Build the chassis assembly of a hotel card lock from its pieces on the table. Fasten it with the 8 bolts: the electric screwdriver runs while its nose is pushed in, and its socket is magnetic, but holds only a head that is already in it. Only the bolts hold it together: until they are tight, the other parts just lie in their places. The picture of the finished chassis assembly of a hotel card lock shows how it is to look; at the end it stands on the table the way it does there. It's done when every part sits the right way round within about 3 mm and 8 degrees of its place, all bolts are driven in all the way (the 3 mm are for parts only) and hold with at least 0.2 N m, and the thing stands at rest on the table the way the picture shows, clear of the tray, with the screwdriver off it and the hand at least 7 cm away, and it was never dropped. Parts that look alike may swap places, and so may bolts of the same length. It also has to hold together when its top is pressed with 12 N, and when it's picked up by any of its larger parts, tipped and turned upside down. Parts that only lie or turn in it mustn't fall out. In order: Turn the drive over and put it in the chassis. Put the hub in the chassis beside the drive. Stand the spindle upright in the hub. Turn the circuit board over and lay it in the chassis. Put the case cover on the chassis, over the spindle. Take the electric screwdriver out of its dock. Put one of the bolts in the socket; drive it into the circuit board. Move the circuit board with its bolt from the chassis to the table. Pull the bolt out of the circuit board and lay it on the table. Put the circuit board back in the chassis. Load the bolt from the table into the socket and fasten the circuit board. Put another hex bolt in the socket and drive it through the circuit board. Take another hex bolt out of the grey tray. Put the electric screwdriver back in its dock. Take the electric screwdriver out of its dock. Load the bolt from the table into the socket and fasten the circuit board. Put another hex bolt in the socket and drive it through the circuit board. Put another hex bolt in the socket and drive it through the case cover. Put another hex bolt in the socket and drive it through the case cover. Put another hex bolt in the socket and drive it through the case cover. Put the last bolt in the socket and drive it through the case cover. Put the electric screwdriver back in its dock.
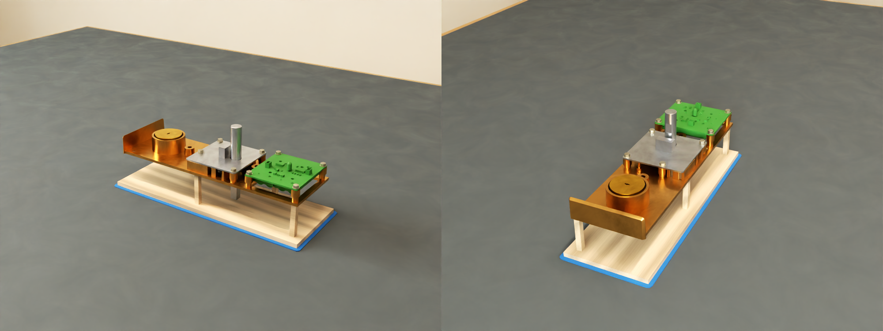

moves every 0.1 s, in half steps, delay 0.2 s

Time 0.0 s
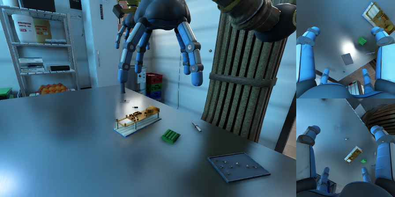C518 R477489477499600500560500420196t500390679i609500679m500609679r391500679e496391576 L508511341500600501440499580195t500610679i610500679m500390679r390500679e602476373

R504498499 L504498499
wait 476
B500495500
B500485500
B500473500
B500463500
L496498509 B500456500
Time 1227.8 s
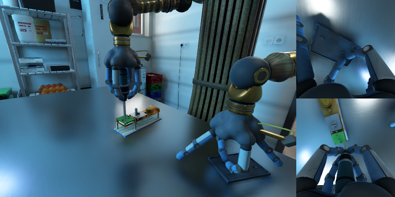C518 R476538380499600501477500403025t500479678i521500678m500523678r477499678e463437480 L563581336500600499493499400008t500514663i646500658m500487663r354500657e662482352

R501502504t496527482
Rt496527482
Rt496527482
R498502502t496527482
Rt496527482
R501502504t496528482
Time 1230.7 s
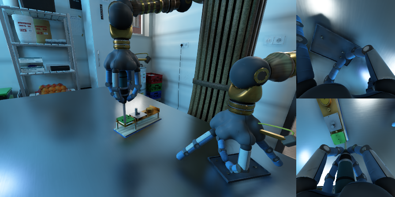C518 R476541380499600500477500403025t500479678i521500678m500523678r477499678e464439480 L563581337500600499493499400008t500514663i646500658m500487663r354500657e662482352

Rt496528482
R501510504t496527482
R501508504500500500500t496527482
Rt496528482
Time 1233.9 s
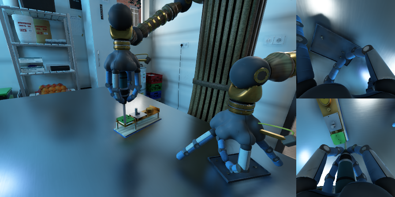C518 R476541380499600500477500403025t500479678i521500678m500523678r477500678e478474485 L563581337500600499493499400008t500514663i646500658m500487663r354500657e662482352

Rr538499472
Rm498462472
Ri461502470
hold
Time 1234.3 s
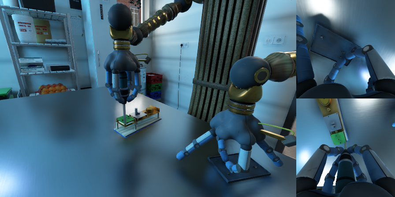C518 R476541380499600500477500403025t500479678i521500678m500523678r477500678e478474486 L563581337500600499493499400008t500514663i646500658m500487663r354500657e662482352

hold
Re539544492
hold
hold
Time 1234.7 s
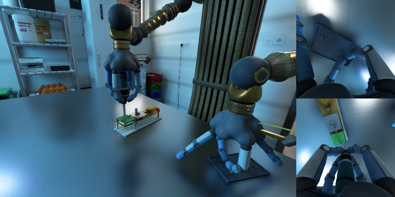C518 R475541380500600500477500403025t500479678i521500678m500523678r477499678e481478485 L563581337500600499493499400008t500514663i646500658m500487663r354500657e662482352

Ri461500471m501461472r539501472
hold
hold
hold
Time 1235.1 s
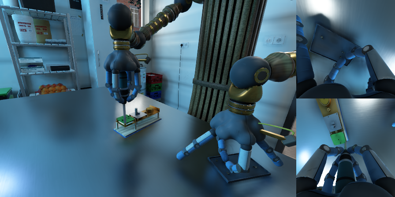C518 R476542380500600500477500403024t500479678i521500678m500523678r477499678e482480485 L563581336500600499493499400008t500514663i646500658m500487663r354500657e662482352

Rm500461472
hold
hold
hold
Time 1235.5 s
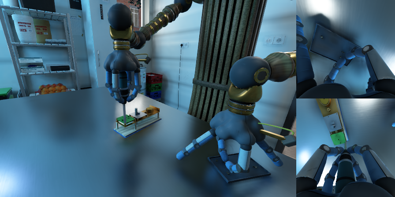C518 R476542380500600500477500403024t500479678i521500678m500523678r477499678e482480485 L563581337500600499493499400008t500514663i646500658m500487663r354500657e662482352

hold
hold
Rm499461472
hold
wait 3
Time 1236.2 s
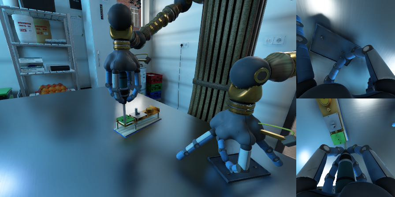C518 R476542380500600500477500403024t500479678i521500678m500523678r477499678e482480485 L563581337500600499493499400008t500514663i646500658m500487663r354500657e662482352

hold
Rr539500472
hold
hold
Ri461501471
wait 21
Rm499462472
hold
hold
hold
hold
hold
hold
hold
hold
hold
hold
Rm498462472r539499472
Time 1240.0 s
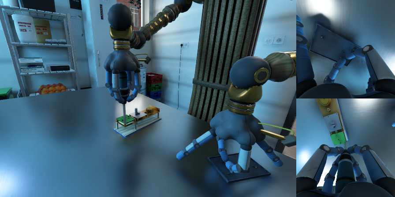C518 R476542380500600500477500403024t500479678i521500678m500523678r477499678e482480485 L563581337500600499493499400008t500514663i646500658m500487663r354500657e662482352

hold
Ri461502471
hold
hold
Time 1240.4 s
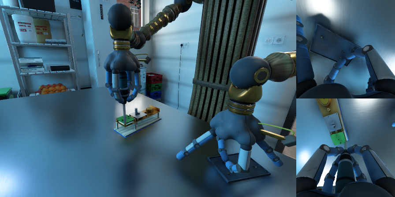C518 R476542380500600500477500403024t500479678i521500678m499523678r477499678e482480485 L563581337500600499493499400008t500514663i646500658m500487663r354500657e662482352

hold
Rr539500472
hold
hold
hold
Ri461501471
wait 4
Rt501528481
Rt501528481
Rt501528481
hold
R501506504 L506500501
R501502504 L515502501
R501498504t501528481 L518504500
R501492504 L516508501
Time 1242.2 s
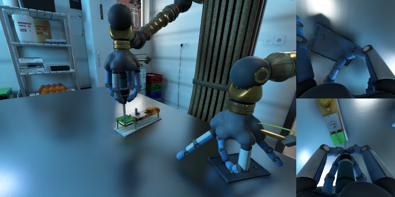C518 R476541380500600500477500403025t500479678i521500678m499523678r477499678e482480485 L564581336500600499493499400008t500514663i646500658m500487663r354500657e663482353

R501482504t501528481 L510510500
R501470504m499461472 L504508501
R501450504t501528481 L500504502
R501444504 L501504504
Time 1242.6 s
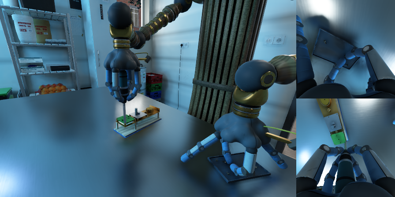C518 R476539380500600500477500403025t500479678i521500678m499523678r477499678e481479485 L567583336500600499493499400008t500514663i646500658m500487663r354500657e665482353

R501452504
R500466502
R500482502
hold
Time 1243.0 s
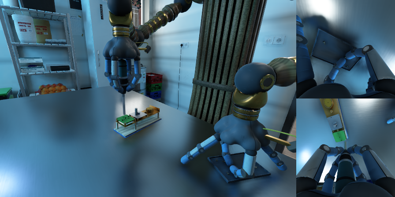C518 R476529381499600500476500403025t500479678i521500678m499523678r477499678e480476484 L567584336500600499493499400008t500514663i646500658m500487663r354500657e664482354

hold
hold
Rr539501472
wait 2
L500498502
hold
Rm500461472
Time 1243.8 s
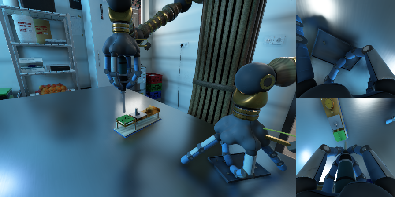C518 R476528381499600501477500403025t500479678i521500678m499523678r477499678e480476484 L567584336500600499493499400008t500514663i646500658m500487663r354500657e664482354

hold
hold
Ri461500471
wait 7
Lt500499500
Lt500495500m500505500
Lt500495500
Lt500495500m500505500
Lt500499499m500501499
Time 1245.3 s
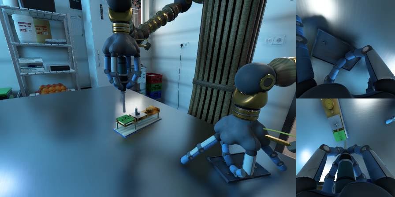C518 R476528381499600501477500403025t500479678i521500678m499523678r477499678e480476484 L567584336500600499493499400001t500510663i646500658m500489663r354500657e664482354

Li497500502m500501498r502500502
Li497500503r504500503
Li496500503r504500504
Li497500503r504500503
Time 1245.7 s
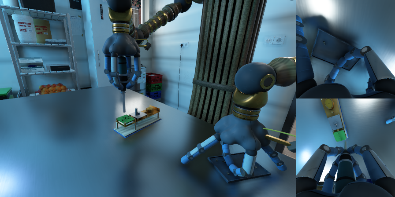C518 R476528381499600501477500403025t500479678i521500678m499523678r477499678e480476484 L567584336500600499493499400000t500509663i644500659m500490663r356500659e664482354

Li499500501
hold
L500494502
L500488502
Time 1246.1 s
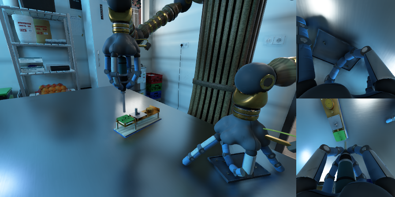C518 R476528381499600501477500403025t500479678i521500678m499523678r477499678e480476484 L567584336500600499493499400000t500509663i642500661m500490663r360500662e664482354

L500488502
hold
hold
hold
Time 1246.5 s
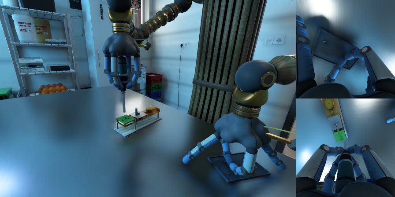C518 R476528381499600501477500403025t500479678i521500678m499523678r477499678e480476484 L567583336500600499493499400000t500510663i643500660m500490663r360500662e665482353

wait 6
L501494504m500501500
L501490506
L501486516
L503486534
L502490553
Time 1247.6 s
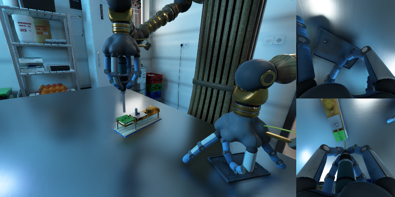C518 R476528381499600501477500403025t500479678i521500678m499523678r477499678e480476484 L567581336500600499493499400000t500509663i643500660m500490663r360500662e666482353

L504496564m500501499
L506498572
L506498574
L506498572
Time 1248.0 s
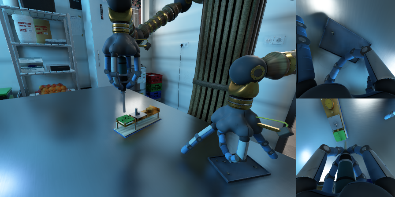C518 R476528381499600501477500403025t500479678i521500678m499523678r477499678e480476484 L568580348500600499493499400000t500509662i643500660m500490663r360500662e668484356

L505498568
L505504558
L503512544
L501516526
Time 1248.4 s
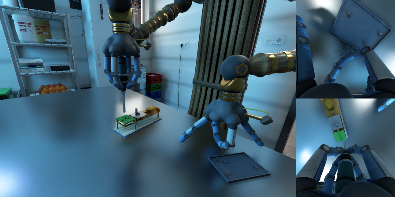C518 R476528381499600501477500403025t500479678i521500678m499523678r477499678e480476484 L569580363500600499493499400000t500509662i643500660m500490662r360500662e670486359

L500518512
L501514504e496508509
L500508502
hold
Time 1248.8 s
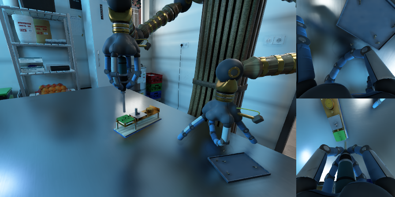C518 R476528381499600501477500403025t500479678i521500678m499523678r477499678e480476484 L569584368500600499493499400000t500509662i643500660m500490662r360500662e669488361

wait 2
Lt500502500i501500499m500498500r497500498
Lt500504500i503500497m500496500r495500496
Lt500505501m500496501r495500496
Li504500496
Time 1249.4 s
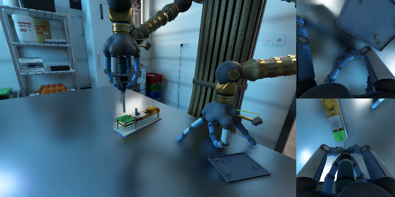C518 R476528381499600501477500403025t500479678i521500678m499523678r477499678e480476484 L569585367500600499493499400001t500510662i643500661m500490662r358500661e669489362

Li505500496
Lm500499500
L498496502i503500497
L494492503
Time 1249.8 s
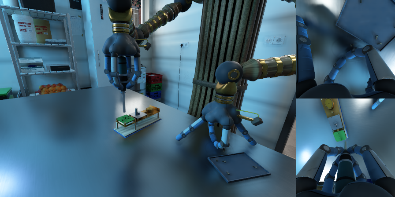C518 R476528381499600501477500403025t500479678i521500678m499523678r477499678e480476484 L569585367500600499493499400008t500514663i645500659m500486663r354500657e669488362

L491490504
L489492504
L487494505
L489496504
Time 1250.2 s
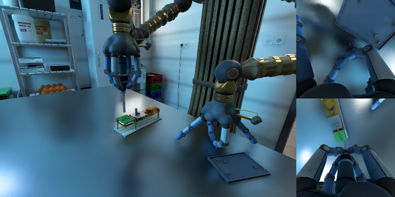C518 R476528381499600501477500403025t500479678i521500678m499523678r477499678e480476484 L567583368500600499493499400009t500514663i646500657m500486663r354500657e668489361

L491496504
hold
hold
hold
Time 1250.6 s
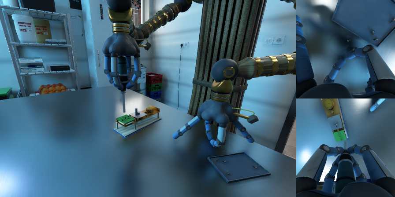C518 R476528381499600501477500403025t500479678i521500678m499523678r477499678e480476484 L565583368500600499493499400009t500514663i646500657m500486663r354500657e666489361

hold
hold
Rr539501471
hold
L500498502
hold
hold
hold
hold
L500498502
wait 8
Rm501461471
hold
Ri461500470
hold
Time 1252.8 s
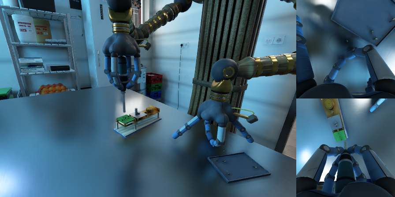C518 R476528381499600501477500403025t500479678i521500678m500523678r477499678e480476484 L565583368500600499493499400009t500514663i646500657m500486663r354500657e666489361

Rt501528481
Rt501528481
Rt501528481
Rt501528481
Rt501528481
Rt501528481
Rt501528481
Rt501528481
Rt501528481
Rt501528481 L500496502
Rt501528481 L500494502
Rt501528481 L498490502t500505499m500495500
Rt501528481 L496484503t500511499m500489500
Rt501528481 L493478503t500514500m500485500
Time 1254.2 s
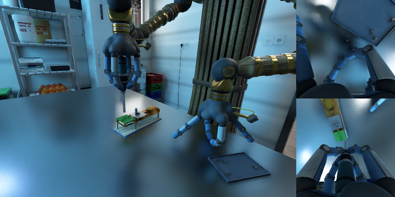C518 R476528381499600501477500403025t500479678i521500678m500523678r477499678e480476484 L565582368500600499493499400011t500516663i646500657m500485663r354500657e666489361

Rt501528481 L486474503
Rt501528481 L484474503
Rt501528481 L485478505
Rt501528481m500461471 L487482505
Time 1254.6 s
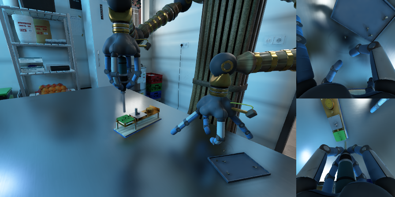C518 R476528381499600501477500403025t500479678i521500678m500523678r477499678e480476484 L562577368500600499493499400039t500529663i646500657m500471663r354500657e664488359

Rt501528481 L491488504
Rt501528481 L494492503
Rt501528481
Rt501528481
